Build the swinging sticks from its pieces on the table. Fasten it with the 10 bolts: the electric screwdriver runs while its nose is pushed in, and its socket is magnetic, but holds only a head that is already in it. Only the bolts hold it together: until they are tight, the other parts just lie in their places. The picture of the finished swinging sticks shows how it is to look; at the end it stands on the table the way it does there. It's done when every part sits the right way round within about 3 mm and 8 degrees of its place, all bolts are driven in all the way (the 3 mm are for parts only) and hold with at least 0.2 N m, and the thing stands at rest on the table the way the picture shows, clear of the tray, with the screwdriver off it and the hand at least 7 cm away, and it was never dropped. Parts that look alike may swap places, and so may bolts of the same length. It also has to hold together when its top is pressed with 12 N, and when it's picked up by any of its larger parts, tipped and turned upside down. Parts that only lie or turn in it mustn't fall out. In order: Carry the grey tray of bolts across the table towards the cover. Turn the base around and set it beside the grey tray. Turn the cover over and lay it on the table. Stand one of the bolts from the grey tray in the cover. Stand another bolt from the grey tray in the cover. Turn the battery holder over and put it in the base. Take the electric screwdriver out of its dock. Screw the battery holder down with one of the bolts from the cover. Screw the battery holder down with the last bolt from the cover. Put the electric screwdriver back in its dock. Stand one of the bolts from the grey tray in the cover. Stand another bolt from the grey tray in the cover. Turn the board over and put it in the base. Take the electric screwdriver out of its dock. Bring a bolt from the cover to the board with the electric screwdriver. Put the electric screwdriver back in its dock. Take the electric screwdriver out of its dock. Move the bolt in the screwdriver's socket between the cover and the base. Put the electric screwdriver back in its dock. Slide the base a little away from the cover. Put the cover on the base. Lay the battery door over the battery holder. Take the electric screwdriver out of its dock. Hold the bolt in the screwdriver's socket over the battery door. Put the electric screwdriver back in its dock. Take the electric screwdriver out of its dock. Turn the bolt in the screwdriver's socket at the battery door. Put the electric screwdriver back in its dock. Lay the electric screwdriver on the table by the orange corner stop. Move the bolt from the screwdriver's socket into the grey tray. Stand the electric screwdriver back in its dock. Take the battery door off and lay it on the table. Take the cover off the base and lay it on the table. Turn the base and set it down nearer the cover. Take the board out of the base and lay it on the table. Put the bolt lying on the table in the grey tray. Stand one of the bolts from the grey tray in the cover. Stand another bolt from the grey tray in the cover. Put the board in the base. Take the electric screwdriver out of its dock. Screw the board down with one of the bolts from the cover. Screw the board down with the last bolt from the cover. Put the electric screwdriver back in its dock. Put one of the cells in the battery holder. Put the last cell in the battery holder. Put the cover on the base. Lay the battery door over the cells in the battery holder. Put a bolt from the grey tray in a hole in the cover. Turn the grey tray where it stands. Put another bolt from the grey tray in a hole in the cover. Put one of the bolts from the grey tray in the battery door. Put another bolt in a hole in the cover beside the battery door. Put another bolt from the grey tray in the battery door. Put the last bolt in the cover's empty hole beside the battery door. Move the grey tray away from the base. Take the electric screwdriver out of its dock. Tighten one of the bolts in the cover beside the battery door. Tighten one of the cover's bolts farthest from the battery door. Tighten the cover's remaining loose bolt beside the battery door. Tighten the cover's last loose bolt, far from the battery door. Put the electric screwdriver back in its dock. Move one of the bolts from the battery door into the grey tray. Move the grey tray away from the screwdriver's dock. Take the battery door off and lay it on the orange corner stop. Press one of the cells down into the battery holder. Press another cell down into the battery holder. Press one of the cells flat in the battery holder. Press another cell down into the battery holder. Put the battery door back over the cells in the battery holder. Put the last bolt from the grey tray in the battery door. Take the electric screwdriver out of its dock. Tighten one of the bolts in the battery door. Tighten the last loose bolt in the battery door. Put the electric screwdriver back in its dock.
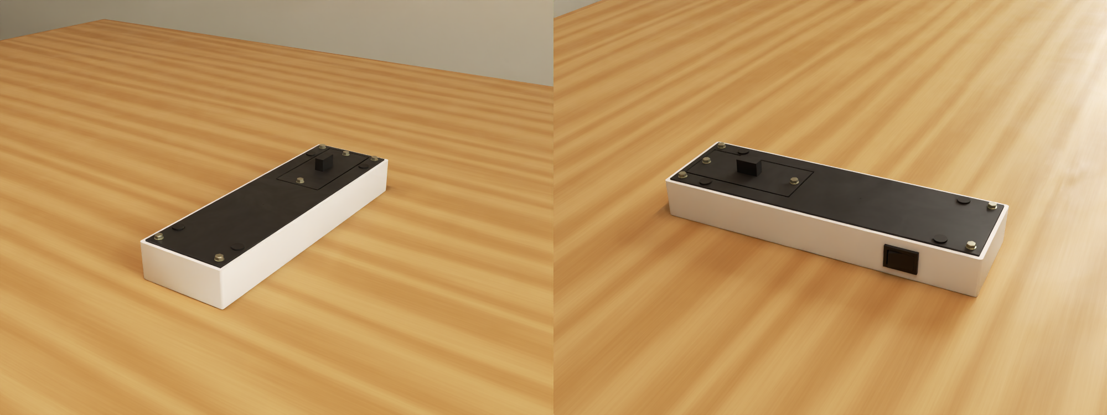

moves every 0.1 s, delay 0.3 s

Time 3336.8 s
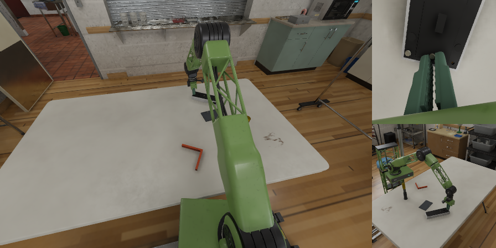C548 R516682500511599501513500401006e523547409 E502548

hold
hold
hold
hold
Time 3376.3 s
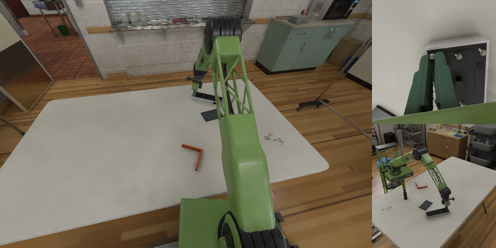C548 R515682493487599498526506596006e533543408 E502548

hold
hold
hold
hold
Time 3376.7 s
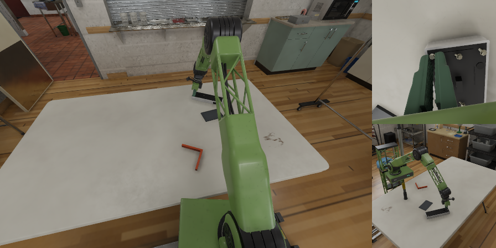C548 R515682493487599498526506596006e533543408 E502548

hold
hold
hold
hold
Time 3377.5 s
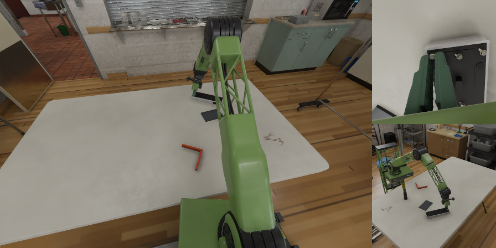C548 R515682493487599498526506596006e533543408 E502548

hold
hold
hold
hold
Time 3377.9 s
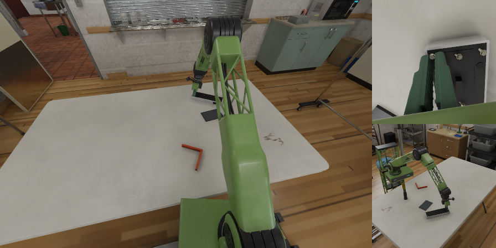C548 R515682493487599498526506596006e533543408 E502548

hold
hold
hold
hold
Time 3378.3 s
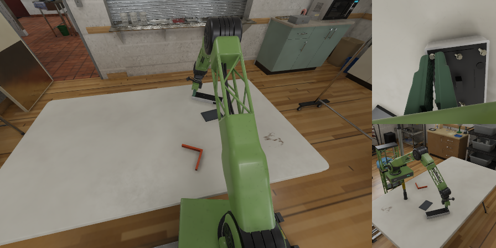C548 R515682493487599498526506596006e533543408 E502548

hold
hold
hold
hold
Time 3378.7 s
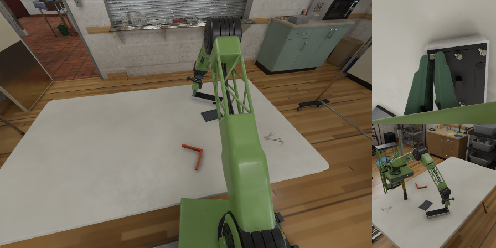C548 R515682493487599498526506596006e533543408 E502548

R500500500500500501515
R500500500500500501505
hold
hold
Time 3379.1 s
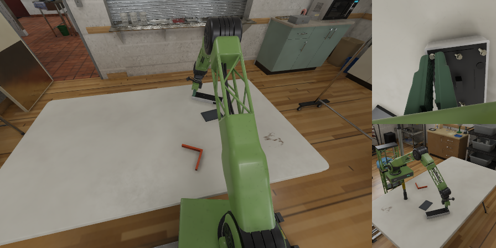C548 R515681493487599498526506596006e533543408 E502548

R500501500
R500494500
R501484500
R508479493501497499500
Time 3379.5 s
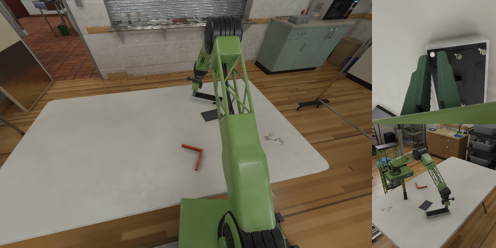C548 R515681493486599498526506596011e534543408 E502548

R517483484501493498500
R526488474502490498500
R533492468502488497540
R535492465502486497540
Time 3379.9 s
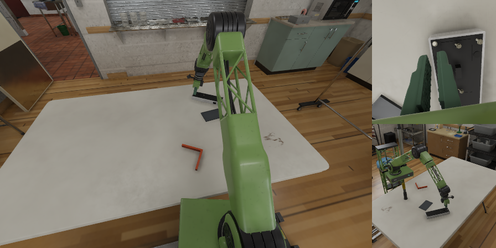C548 R517675491487599498523505597011e534539405 E502548

R535493467501486497540
R535492467501487497540
R535492467501486497540
R535493466501486496528
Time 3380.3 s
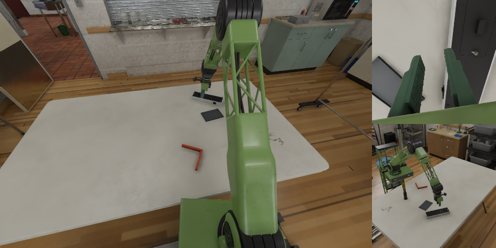C548 R532671476491600500504501600036e541527397 E502548

R535493465501487496526
R532494467501487497500
R529495473500488497505
R522497480500491497500
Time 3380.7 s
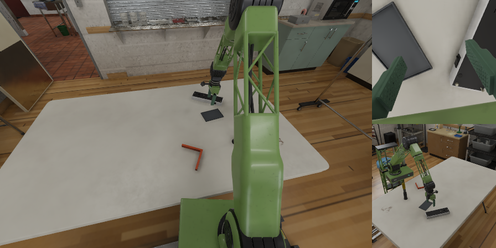C548 R548668461497600501483499599092e549517389 E502548

R516497486500494498500
R510498491500497499500
R505499496
R501499499500499500500
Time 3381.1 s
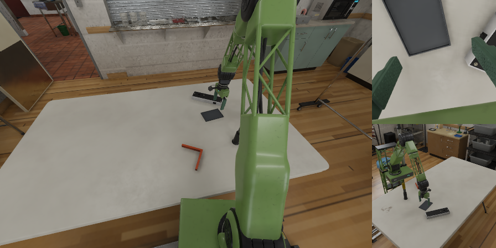C548 R559666451500600502467498594104e555510382 E502548

hold
hold
hold
R500500500
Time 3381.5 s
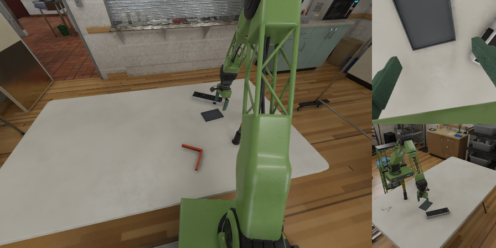C548 R561666449501600502465498594104e557508380 E502548

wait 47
R499501499
R494507497
R488514494499500499500
R482521491499501499500
R478525490
R480523491
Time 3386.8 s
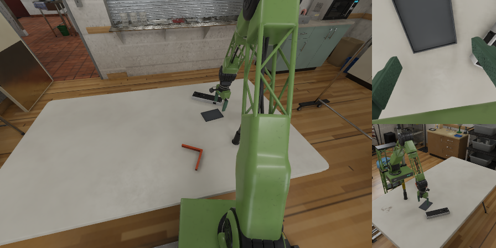C548 R559668448501600502465498594104e556509381 E502548

R484519493500500499500
R490514496
R494513498
R498511498
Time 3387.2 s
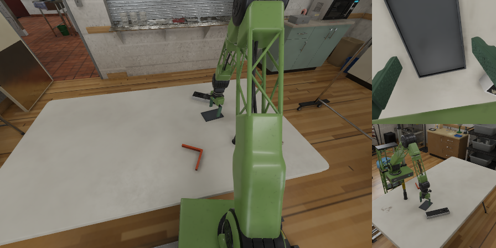C548 R551678444502600501466499594104e550513385 E502548

R500510499
R500508499
R500506500
R500503500
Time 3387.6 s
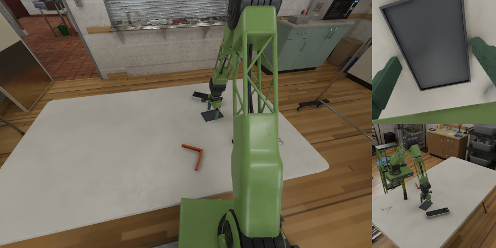C548 R548683443502600501466500594104e548517389 E502548

hold
R500500500500500500484
hold
hold
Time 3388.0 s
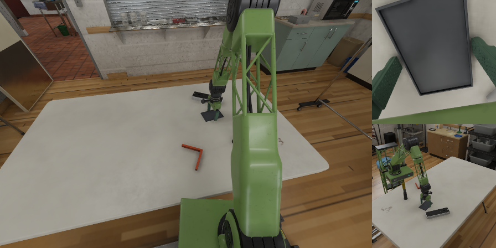C548 R549686443502600501466500594104e548519390 E502548

hold
hold
hold
hold
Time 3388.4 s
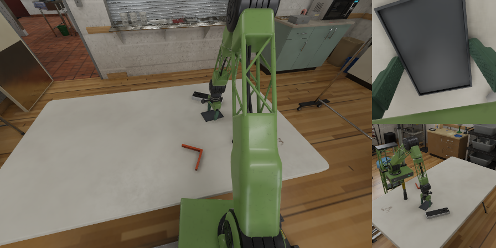C548 R548686443502600501466499594096e548519390 E502548

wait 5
R501492500
R502481500
R500470493
R498470482
R496479469
R495489459500500501500
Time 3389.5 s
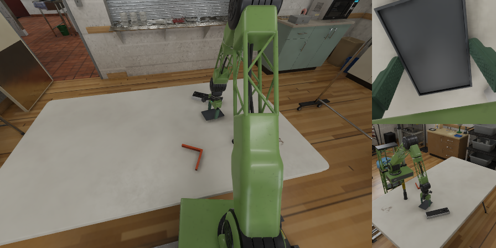C548 R549681442502600501466500594096e548516388 E502548

R495498462
R498505475
R499513488
R499516495
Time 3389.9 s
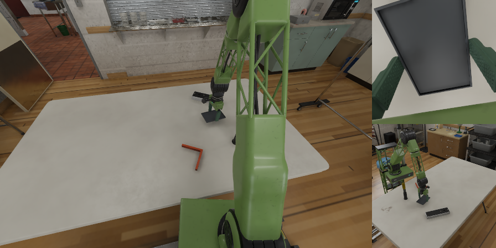C548 R547674428502600502466499594096e547507378 E502548

R499516499
R499514500
R500510500
R500505501
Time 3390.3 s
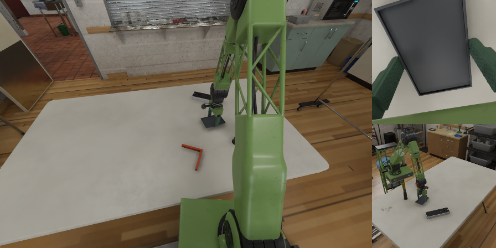C548 R547681423502600501466499594096e547508380 E502548

R500500500
hold
hold
R499499500
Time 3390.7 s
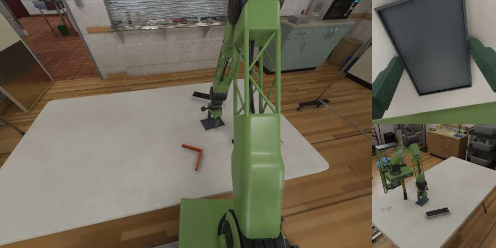C548 R546686423502600501466499594096e547512384 E502548

hold
hold
R500499500
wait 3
R500502500500500500514
R500502500500500500505
hold
hold
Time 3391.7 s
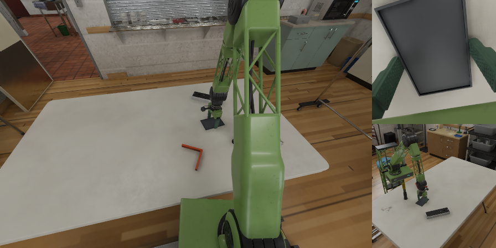C548 R546686423502600501466499594096e546513385 E502548

R500496500
R500484500
R501472498500501500500
R504463495500504500500
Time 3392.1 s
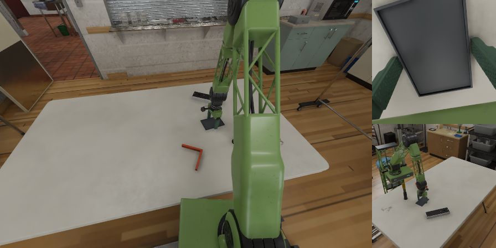C548 R546686423502600501466500594101e546513385 E502548

R508459490500509500500
R513458484499515500500
R516460479498520499492
R516462476498522499500
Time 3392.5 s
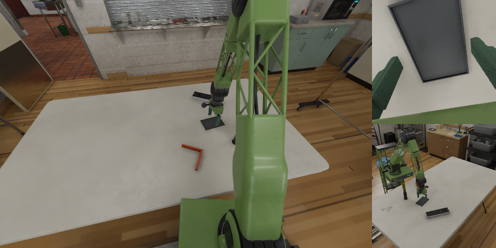C548 R547675422502600501469499595101e547505376 E502548

R515464475498524499493
R517467475498525498500
R518469476498525498494
R518470474498526498500
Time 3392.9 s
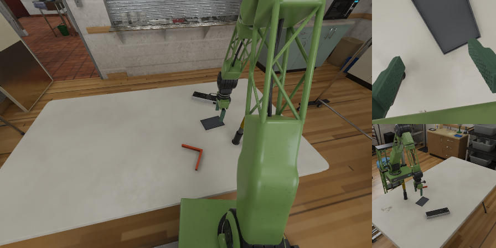C548 R553657413502600499496501600093e551491359 E502548

R519471472498526498496
R520472473498525498500
R520473475498525498492
R518474477498526497500
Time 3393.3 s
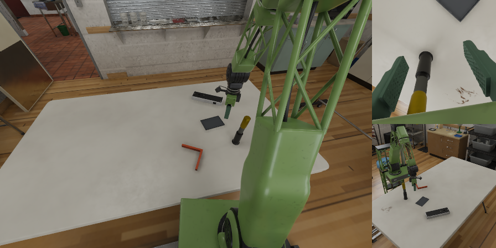C548 R561643402503600495536503593080e555481343 E502548

R517475476498526497500
R518477474498525497500
R519481474498525496491
R517487477498523496500
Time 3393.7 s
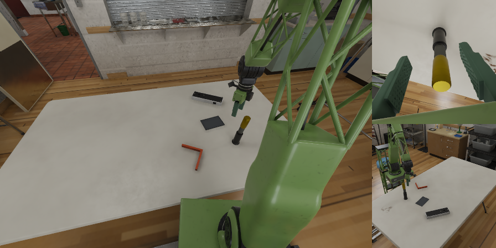C548 R569630390504600492569503572069e558474327 E502548

R514492480498519497500
R511496486499513498500
R507498491499508499500
R503499496499504499500
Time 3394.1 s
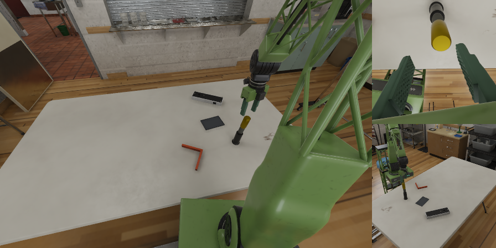C548 R577622379504599488591501541060e560469314 E502548

R501499499500502500500
R500500500
hold
hold
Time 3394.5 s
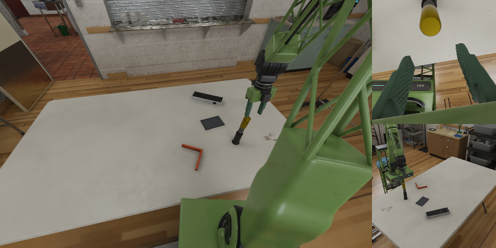C548 R580621375504599486596500527060e561469311 E502548

hold
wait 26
R500507502
R499518506
R499528509501500501500
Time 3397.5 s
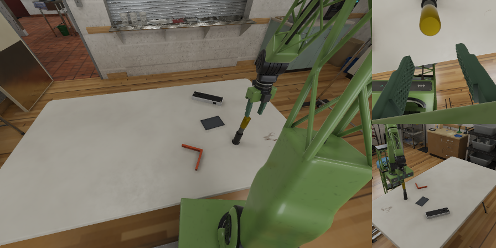C548 R581621375504599486597500526060e561468311 E502548

R500533509
R500533507
R499530505
R499525502
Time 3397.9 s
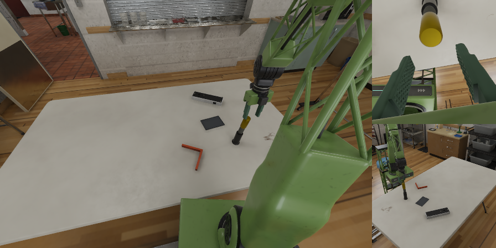C548 R580628377503599486597500526060e563471318 E502548

R499524501
R499521501
R500516502
R500511502
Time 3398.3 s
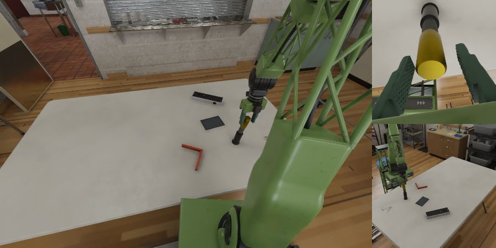C548 R580641380503599487597501526060e566477332 E502548

R500507501
R500503500
hold
R500501500500500500460
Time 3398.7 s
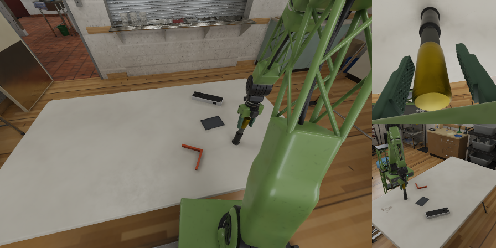C548 R580649380503599487597500526060e567481340 E502548

R500500500500500500460
R500500500500500500460
R500500500500500500460
R500500500500500500490
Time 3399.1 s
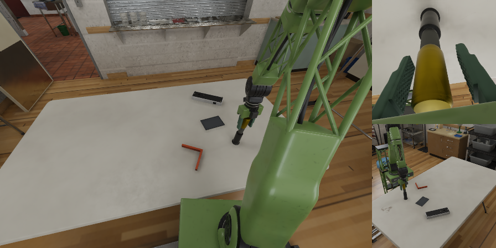C548 R580650380503599487597500526058e568481341 E502548

R501500501501500500490
R502499501501500499490
R502499501500500498490
hold
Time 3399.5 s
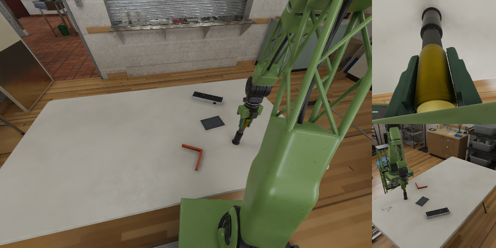C548 R580650380502599487597502526035e568481341 E502548

R502499501501500499500
hold
hold
hold
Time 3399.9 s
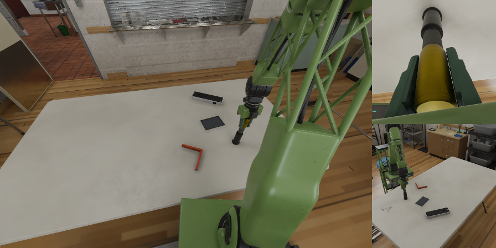C548 R579650380502599486596502526034e568481341 E502548

hold
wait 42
R502495501
R502482501
R501467501
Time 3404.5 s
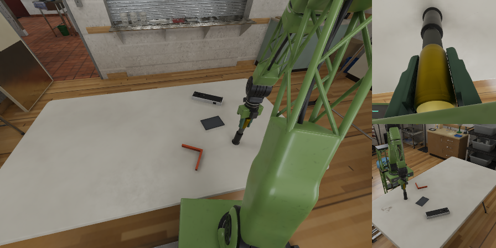C548 R580650380501599487596502526034e568481341 E502548

R500455500
R500451500
R499451501
R495460508500501500500
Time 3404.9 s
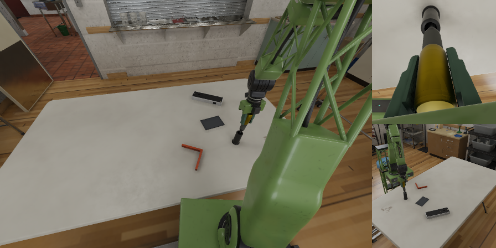C548 R580640380503599487596501526034e566477333 E502548

R487477522500503500500
R480493535499504500500
R476503543499505500500
R474506546501506500500
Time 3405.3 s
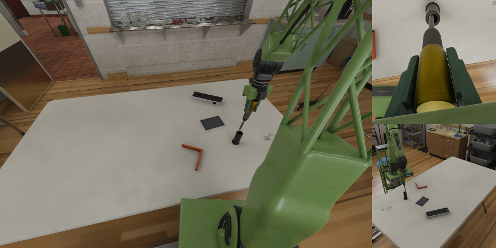C548 R578621383502599488597501525034e561470316 E502548

R473507547501506500500
R474507547500506500500
R475507547500506500500
R475507545501506500500
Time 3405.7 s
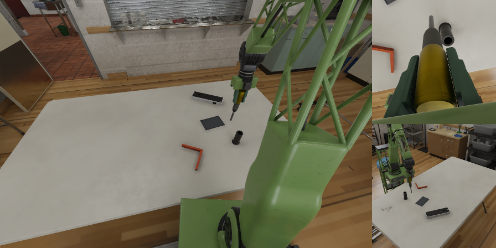C548 R567622402501599486599501517034e558474328 E502548

R475506544501506500500
R474506545500506500500
R473507546500506500500
R473508547500506500500
